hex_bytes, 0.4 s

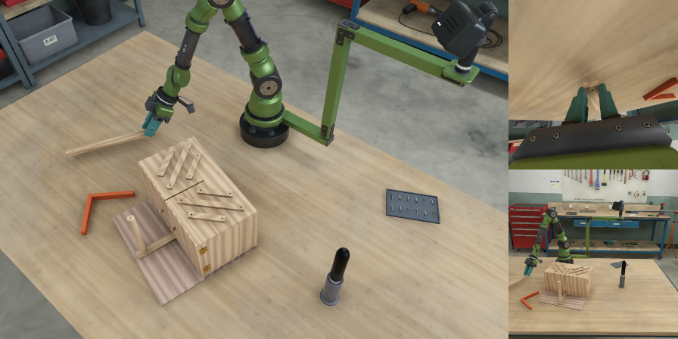R -347 933 977, -54 82 -20, 34 0 -94, 24. Camera 1745, 0 76 65, 100 0 0

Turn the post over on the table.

67E7D664C70B8096A4C52
